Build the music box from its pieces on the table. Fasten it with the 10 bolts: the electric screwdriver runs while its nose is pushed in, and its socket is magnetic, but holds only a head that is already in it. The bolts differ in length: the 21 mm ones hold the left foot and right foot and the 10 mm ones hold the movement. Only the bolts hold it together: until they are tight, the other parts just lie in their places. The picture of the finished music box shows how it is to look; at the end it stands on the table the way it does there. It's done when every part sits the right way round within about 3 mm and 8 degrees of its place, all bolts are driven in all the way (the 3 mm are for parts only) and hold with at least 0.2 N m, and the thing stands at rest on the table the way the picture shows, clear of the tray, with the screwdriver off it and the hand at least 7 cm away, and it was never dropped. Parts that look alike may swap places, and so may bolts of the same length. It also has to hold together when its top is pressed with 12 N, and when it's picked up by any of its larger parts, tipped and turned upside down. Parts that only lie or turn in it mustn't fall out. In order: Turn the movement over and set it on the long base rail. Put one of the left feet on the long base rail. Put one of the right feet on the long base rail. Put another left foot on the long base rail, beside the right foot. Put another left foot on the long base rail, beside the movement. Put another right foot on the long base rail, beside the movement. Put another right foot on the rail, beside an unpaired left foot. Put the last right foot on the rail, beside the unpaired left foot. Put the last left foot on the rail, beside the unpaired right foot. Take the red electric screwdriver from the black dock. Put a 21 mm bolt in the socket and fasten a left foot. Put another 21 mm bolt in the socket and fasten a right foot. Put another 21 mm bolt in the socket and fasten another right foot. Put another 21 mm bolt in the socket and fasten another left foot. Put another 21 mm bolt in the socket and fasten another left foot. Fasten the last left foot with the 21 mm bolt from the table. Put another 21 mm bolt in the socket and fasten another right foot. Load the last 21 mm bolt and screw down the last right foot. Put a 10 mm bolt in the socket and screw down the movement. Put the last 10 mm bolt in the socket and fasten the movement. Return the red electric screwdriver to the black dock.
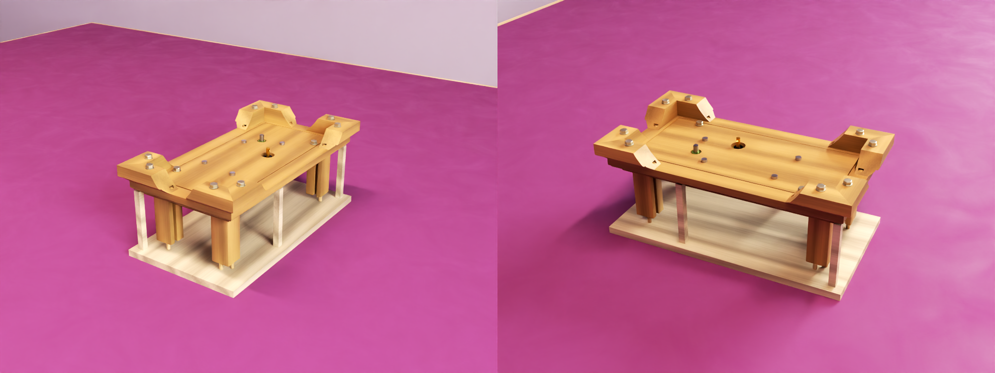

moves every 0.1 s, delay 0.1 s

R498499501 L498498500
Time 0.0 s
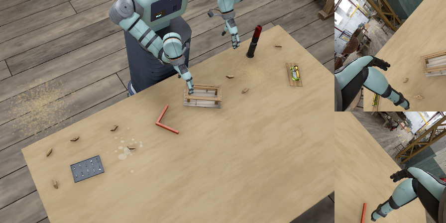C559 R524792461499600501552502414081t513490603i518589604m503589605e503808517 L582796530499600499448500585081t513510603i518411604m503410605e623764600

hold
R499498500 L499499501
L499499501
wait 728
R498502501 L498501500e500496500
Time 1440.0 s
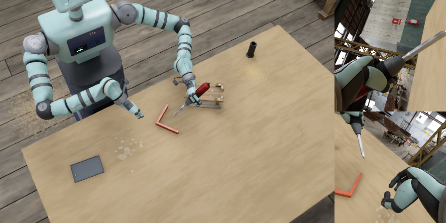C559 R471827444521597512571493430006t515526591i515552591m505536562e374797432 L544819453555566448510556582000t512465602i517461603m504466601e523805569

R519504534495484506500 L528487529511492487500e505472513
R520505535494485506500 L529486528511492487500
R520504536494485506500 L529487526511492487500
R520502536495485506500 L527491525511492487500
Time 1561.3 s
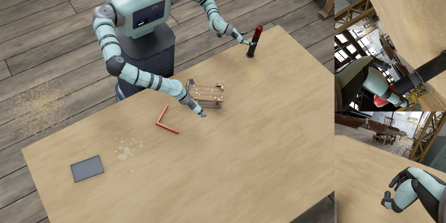C559 R547840454546586521549494413005t515527590i515552592m505536562e447776474 L621834571591532528469506595081t513509604i518416606m503413605e563833652

R492488496
hold
hold
hold
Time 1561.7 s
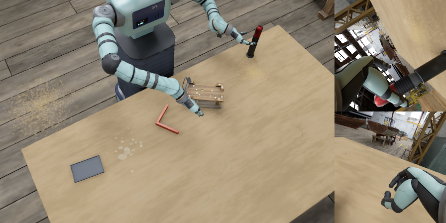C559 R544835452546586521549494413005t515527590i515552592m505536562e444772473 L621834571591532528469506595081t513509604i518416606m503413605e563833652

hold
R498498501
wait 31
Rt500499500i500501500
R495499497499499498500t499495500i499505500
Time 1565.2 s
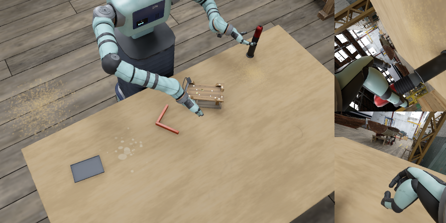C559 R544835452546586521549495413005t515527590i515552592m505536562e444772473 L621834571591532528469506595081t512509603i518414605m503413605e563833652

R488500492498497495500t500496500i500502500
R486500484497493492500t499494501i499505500
R487500476496490490500t499493502i499506500
R486500474495488489500t499494501
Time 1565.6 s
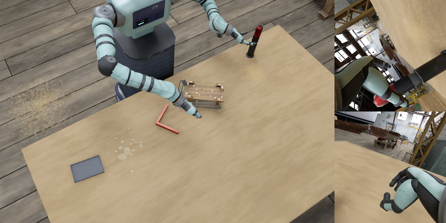C559 R541836448551584521554489416011t514522590i514556592m505536562e438775472 L621834571591532527469506595081t512509603i518414605m503413605e563833652

R484500478495486490500t499493500i499506500
R481499483496485492500t500496499
R479498488496483494500t499494500i499505500
R477500492496482496500t500497500i500504500
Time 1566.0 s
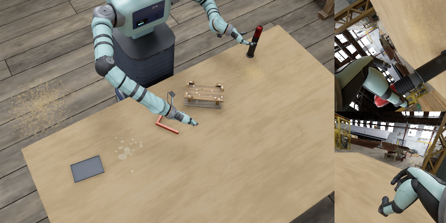C559 R534836438557578527567475430023t513515591i513563592m505536562e437773472 L621834571591532528469506595081t512509603i518414605m503413605e563833652

R475501494497482499500t500495502i500505502
R472502496498482501500t500497501i500505501
R470503498498483503500t500494505i500507505
R468503500498483505500t500497501i500503502
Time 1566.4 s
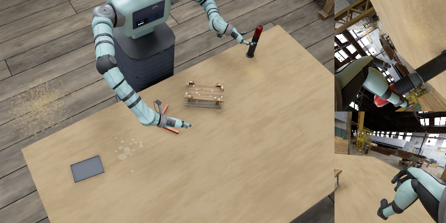C559 R523837435550578538583470452031t513510592i513569593m505536562e438773472 L621834571591532528469506595081t512509603i518414605m503413605e563833652

R467502501499483507500t500493506i500507507
R465501501499484508500t500491509i500510509
R464502500499484508500t499487509i500511508
R462502499500485509500t500488504i500506503
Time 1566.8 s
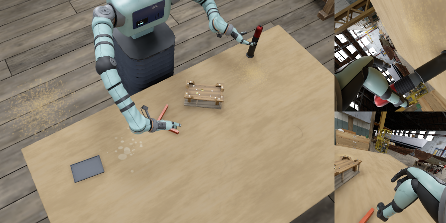C559 R507839435532583546594478475044t513502600i513580602m505536562e437774472 L621834571591532528469506595081t512509603i518414605m503413605e563833652

R460502499500486510500t500493500i500505499
R465501499500489509500t500497499i500503499
R475499499500491507500
R486498500500494504500t500499500
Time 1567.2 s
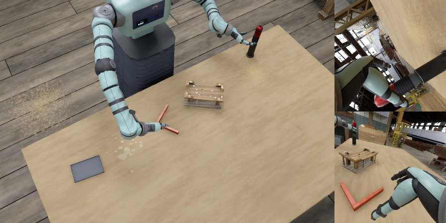C559 R490841434510586550599491494059t513491603i513588604m505536562e436777472 L621834571591532528469506595081t512509603i518414605m503413605e563833652

hold
hold
hold
hold
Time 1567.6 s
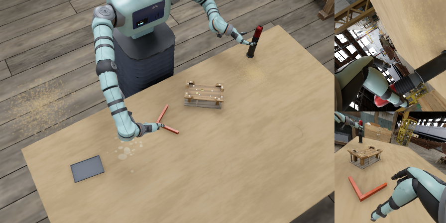C559 R487841433504586551600495500061t513489603i513589604m505536562e436779472 L621834571591532528469506595081t512509603i518414605m503413605e563833652

R499499502
hold
hold
hold
hold
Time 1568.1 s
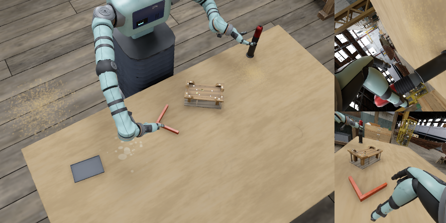C559 R487841434505586551600495500061t513490603i513589604m505536562e436779472 L621834571591532528469506595081t512509603i518414605m503413605e563833652

hold
hold
hold
hold
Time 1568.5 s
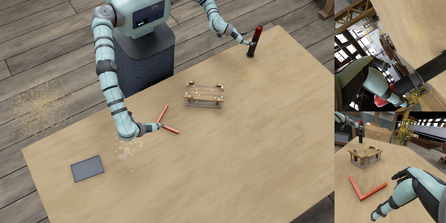C559 R487841434505586551600495500061t513490603i513589604m505536562e436779472 L621834571591532528469506595081t512509603i518414605m503413605e563833652

hold
hold
hold
hold
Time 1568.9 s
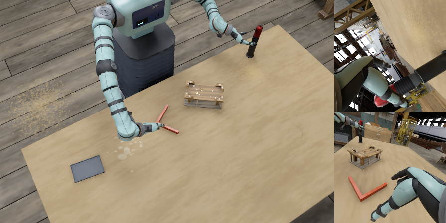C559 R487841434505586551600495500061t513490603i513589604m505536562e436779472 L621834571591532528469506595081t512509603i518414605m503413605e563833652

done
